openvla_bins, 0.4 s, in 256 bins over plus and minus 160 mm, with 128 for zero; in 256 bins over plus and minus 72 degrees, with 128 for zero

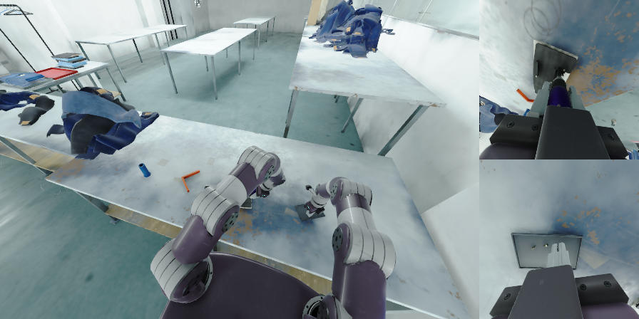R 395 305 902, 0 70 71, -91 29 -29, 2. L 73 181 868, -40 48 78, 0 85 -52, 37. Base. Camera 894, 0 -70 -71

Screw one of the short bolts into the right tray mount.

120 122 127 132 120 127 0 133 117 116 127 132 126 0 128 128 128
